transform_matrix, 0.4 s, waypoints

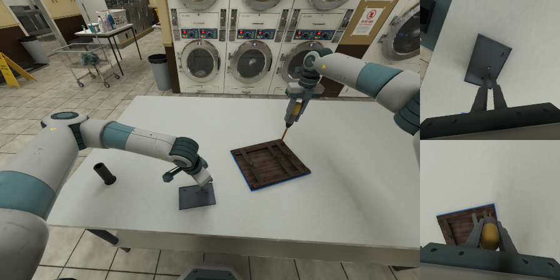R 757 -353 183, 0 0 -100, -1 -100 0, 35. L 468 47 39, 16 -18 -97, 74 68 0, 14. Base. Camera 139 3 621, 72 4 -70, 5 -100 0
right matrix: 1.000 -0.010 -0.002 0.757 -0.010 -1.000 -0.004 -0.353 -0.002 0.004 -1.000 0.183; gripper: 0.035
left matrix: -0.658 0.735 0.165 0.468 0.713 0.678 -0.177 0.047 -0.242 0.001 -0.970 0.039; gripper: 0.014
base: 0.000 0.000 0.000

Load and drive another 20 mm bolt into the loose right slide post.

right matrix: 1.000 -0.016 -0.003 0.757 -0.016 -1.000 -0.003 -0.353 -0.003 0.004 -1.000 0.177; gripper: 0.025
left matrix: -0.662 0.732 0.160 0.468 0.710 0.681 -0.177 0.047 -0.239 -0.004 -0.971 0.039
